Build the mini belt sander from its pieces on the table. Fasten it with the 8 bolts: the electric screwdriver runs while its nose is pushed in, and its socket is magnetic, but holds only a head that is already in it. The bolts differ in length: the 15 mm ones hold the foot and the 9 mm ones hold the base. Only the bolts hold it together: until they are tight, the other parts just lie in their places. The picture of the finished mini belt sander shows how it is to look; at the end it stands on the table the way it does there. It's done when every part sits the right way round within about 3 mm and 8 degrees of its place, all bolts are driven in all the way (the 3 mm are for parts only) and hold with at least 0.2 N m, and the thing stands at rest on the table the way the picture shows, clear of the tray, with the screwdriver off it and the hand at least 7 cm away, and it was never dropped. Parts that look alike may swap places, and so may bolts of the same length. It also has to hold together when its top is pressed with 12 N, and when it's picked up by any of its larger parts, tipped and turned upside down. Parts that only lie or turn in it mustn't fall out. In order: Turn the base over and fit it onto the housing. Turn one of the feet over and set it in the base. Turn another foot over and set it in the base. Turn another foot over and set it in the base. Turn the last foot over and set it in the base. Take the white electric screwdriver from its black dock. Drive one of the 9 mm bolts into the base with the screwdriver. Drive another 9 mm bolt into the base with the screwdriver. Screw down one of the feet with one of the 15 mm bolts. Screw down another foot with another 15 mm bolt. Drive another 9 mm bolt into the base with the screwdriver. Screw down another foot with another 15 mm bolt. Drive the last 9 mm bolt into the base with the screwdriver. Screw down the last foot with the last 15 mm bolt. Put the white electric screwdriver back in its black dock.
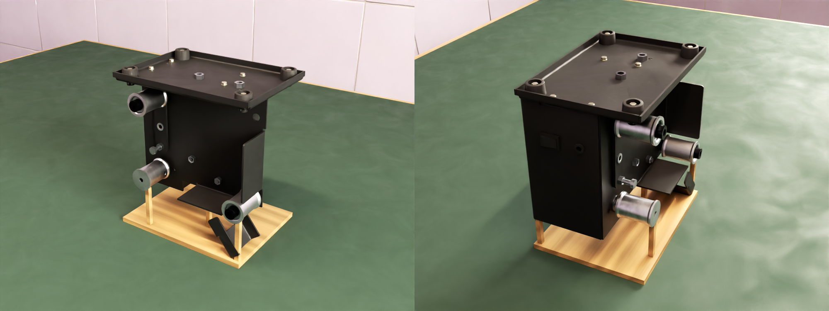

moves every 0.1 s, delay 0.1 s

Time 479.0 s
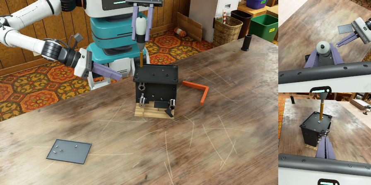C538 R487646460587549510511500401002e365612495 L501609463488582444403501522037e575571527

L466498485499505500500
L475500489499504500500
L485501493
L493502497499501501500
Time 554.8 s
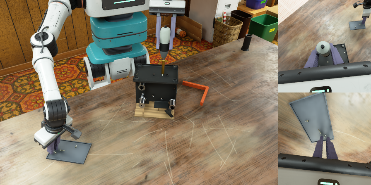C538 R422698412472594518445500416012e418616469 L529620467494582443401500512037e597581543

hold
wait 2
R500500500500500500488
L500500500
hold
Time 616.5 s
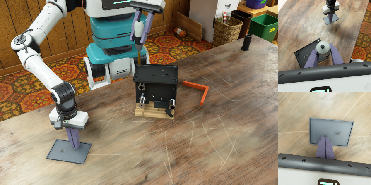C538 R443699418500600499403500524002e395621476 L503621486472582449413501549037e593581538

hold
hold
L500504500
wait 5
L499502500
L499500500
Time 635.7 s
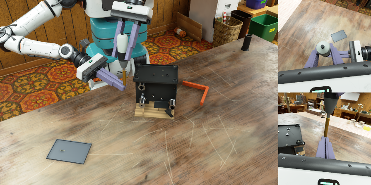C538 R491646443583526450448503415002e365625501 L490612439476582448409500542037e564577519

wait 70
R500499500500500499514
R500499500500500499510
hold
L500500500
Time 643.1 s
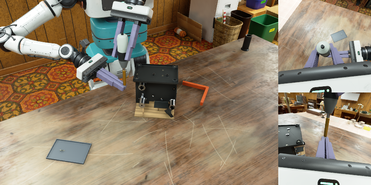C538 R491646443583525450448503415002e365625502 L490612439476582448409500542037e564577519

hold
hold
hold
R498501501e499502503
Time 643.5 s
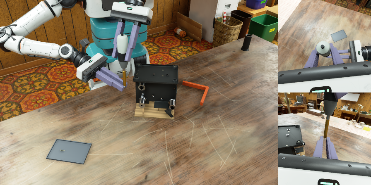C538 R491646443583525450448503415012e365625502 L490613439476582448409500542037e564578519

R497500502
R494500503501501500500
R490499502501502500500e494499509 L500498502
R487499501503504499500 L501497505
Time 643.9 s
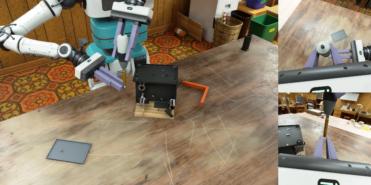C538 R489645444582525449447504415012e363625504 L490613439476582448409500542037e564577519

R484499498506507499500e494504513 L503495510
R483500494508510498500 L505492517
R483502490509513497500e501515512 L507489523
R483502487510514497500e505522511 L508489528
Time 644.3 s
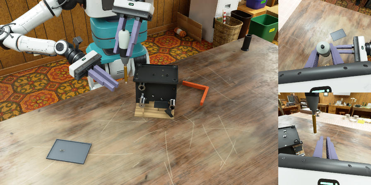C538 R482645442577529443438513423012e361626508 L491610445476582448409500542037e567576520

R482503486511515497500e509527510 L509490531
R482504487511515497500e513529509 L509493532e519493514
R483504488511515497500 L509497532
R483504488512515497500 L510503532
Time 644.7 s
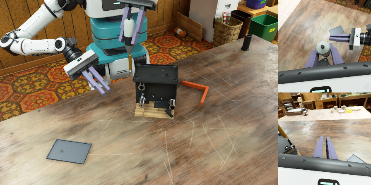C538 R473647436563537431422530445012e365639513 L496607460476581447409500542037e577573527

R483503487511515497500 L510508531
R483503487511515498500 L510512530
R483503487511515498500 L509513530
R483504488511515497500 L508514527
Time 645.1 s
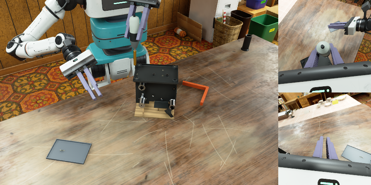C538 R466649430548547426414540470012e371644510 L500612473476581447409500542037e585576533

R483506489511515497500e510501488 L506514522
R484508489511515497500 L504513515
R484509489511515497500 L502511509500501499500
R486512492512514497500 L501508505
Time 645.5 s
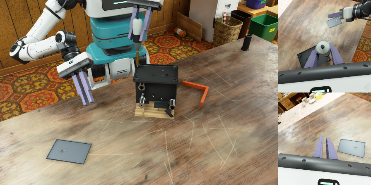C538 R460651426535557426412547494012e375645507 L502617480476582447409500542037e589578535

R487515494512514497500 L501505502
R487517494511515498500
R488517493511515498500
R489517494511515497500
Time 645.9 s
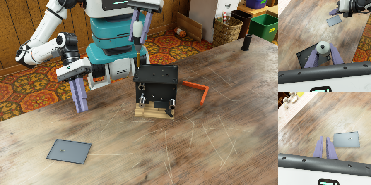C538 R454658423522568430416549522012e381648503 L502619481476582448410501543037e590579536

R488517495511515497500
R489517495511514497500e508497489
R489517495511514497500e501488486
R488517496511515497500e498485486
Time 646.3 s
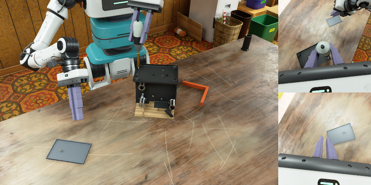C538 R448667420510580441428546551012e387647497 L502619481476582448410501543037e590579536

R489516496511515497500e499484486
R490516496511514497500e500484486
R489517496512514497500e502487487
R489517496512515497500
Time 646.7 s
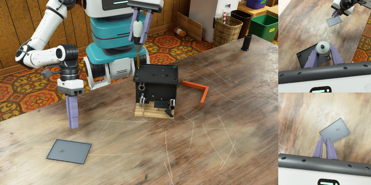C538 R443674418501589455444538574012e387641491 L502619481476582448410501543037e590579536

R490516496511515497500e509496491
R491516497511514497500e505491490 L500499500
R490516496511514497500e504490490
R489516496511514497500
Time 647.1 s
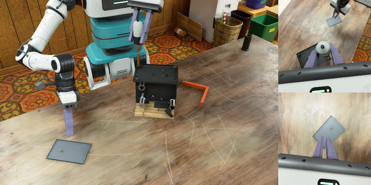C538 R440681417497595469461527588012e390639488 L502619481476582448410501543037e590579536

R490515496511514497500
R491515496510515497500
R491515497510515497500
R492516497510512498500
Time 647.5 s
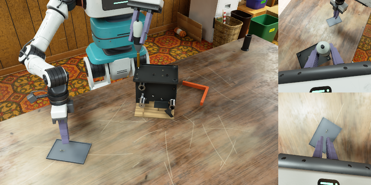C538 R435689415497599489486510599012e396638483 L502619481476582448410501543037e590579536

R494515497508510498500
R496514498506508499500
R496513498503506499500
R497510499501503500500
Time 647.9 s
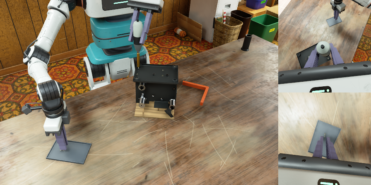C538 R433694414499600499498501600012e400637481 L502619481476582448410501543037e590579536

R499506500500501500500
R500503500
hold
R500500500
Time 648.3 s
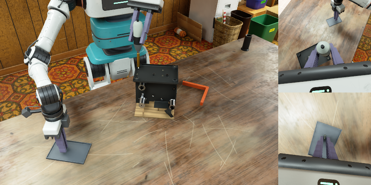C538 R432697413499600500500500600012e401637481 L502619481476582448410501543037e590579536

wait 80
L500500501
R500501500 L499501501
R500502500 L500502500
R500503500 L500501500
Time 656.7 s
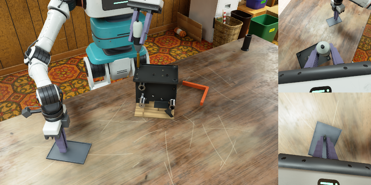C538 R432697413499600500500500600012e401637481 L502620481476582448410501543037e590579535

R500504500 L500501500
R500504500
R500503500 L500500500
R501502500500500500488
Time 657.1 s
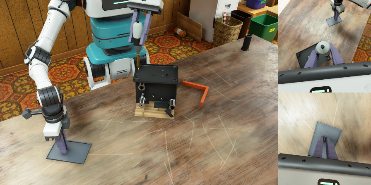C538 R432699413499600500500500600012e401638481 L502621480476582448410501543037e590580535

L500500500
hold
L500500500
hold
hold
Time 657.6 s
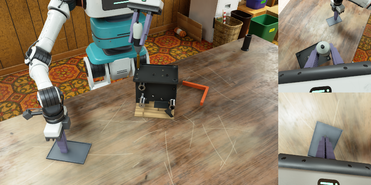C538 R433699413499600500500500600002e402638481 L502621480476582448410501543037e590580535

hold
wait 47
R500499500 L500500501
R499497500 L500502501
R500494501500499499500 L500503501
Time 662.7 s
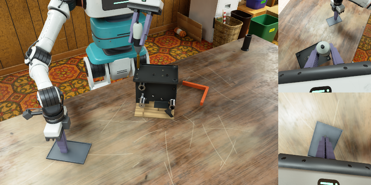C538 R433699413499600500500500600002e401638481 L502621481476582448410501543037e590580535

R503491501499497499500 L501503500
R506489502498494498500 L501505500
R509487503497491496500 L501506500
R511488504496488495500 L500506500
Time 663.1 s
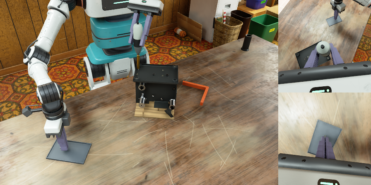C538 R434695414500600498495502600002e400637482 L502622481475582448410500543037e590581535

R514489505495486494500
R515490506495484494500
R516490507494483493500
R517491507494484493500
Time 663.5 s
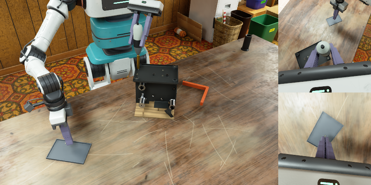C538 R440690417511599491472512595002e393639486 L502622481476582447410501543037e590581535

R517491506494484493500 L500505500
R516491506494484494500
R515490507494484494500 L500504500500500500500
R515489507494484494500
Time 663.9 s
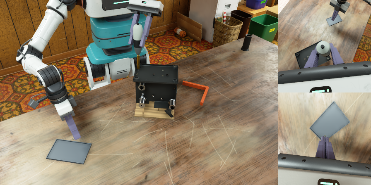C538 R447686419522596486454523585002e390640488 L502623481476582447410501543037e590581535

R515490508493484494500
R516490507491484495500e493505509 L500505500
R515490507490485495500
R515490507490486495500
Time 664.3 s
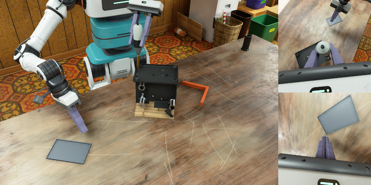C538 R454681423536591481435539565002e385641492 L502623481476581447410501543037e590581535

R515490507489486496500
R516490506489486496500
R516490506489485495500
R516490507489485495500 L500505500
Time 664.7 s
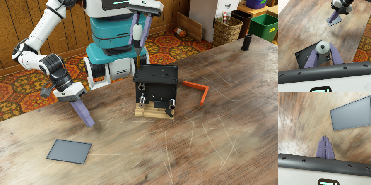C538 R460677426545586475427551546002e382642495 L502623481476581447410501543037e590581535

R515489508489486496500
R515489508489486496500
R516489507488487496500 L500505500
R515490507487488497500
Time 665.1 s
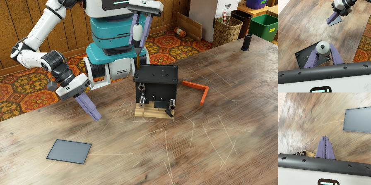C538 R467672429556578473424562519002e379642498 L502623481476581447410501543037e590581535

R515490507486488497500
R515489506486489497500
R515489506486489497500
R515489506485489497500
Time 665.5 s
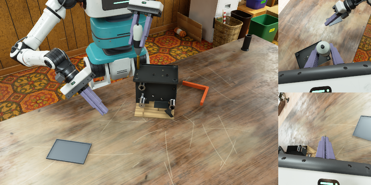C538 R475666433566568467426566488002e377644502 L502623481476581447410501543037e590581535

R514488507485490497500
R514487507485490498500 L500505499
R515488507485489498500
R516489507485490497500
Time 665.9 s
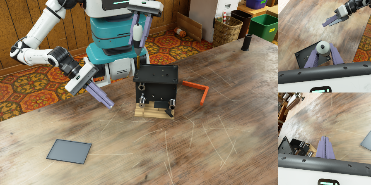C538 R480661435573558464432564464002e376644504 L502623481476581447410501543037e590581535

R515488508484490497500 L500505500e500499501
R515488507484491498500
R515489507484493498500
R515488508483494498500
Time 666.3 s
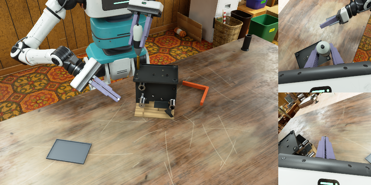C538 R487656439580547463441554440002e376646507 L502623481476581447410501543037e590581536

R514488508482494499500
R514489507482494499500
R515489507483494498500
R514488508483495498500
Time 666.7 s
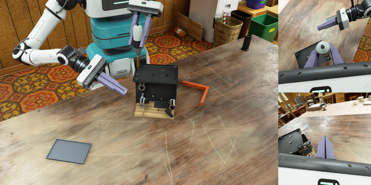C538 R493651442585535460448536423002e376648509 L502623481476581447410501543037e590580536

R514488508482495499500
R513488507483495499500 L500503500
R512487506485495499500 L500501500
R510488506488496499500 L500498500
